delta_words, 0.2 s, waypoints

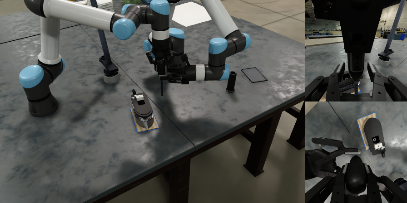R 8 619 1041, -1 100 -1, -100 -1 9, 35. L 18 655 1039, -100 3 9, 9 0 100, 56. Camera 865, -3 62 78, 100 5 0

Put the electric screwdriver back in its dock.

R up 1 close 35 L right 0 close 40
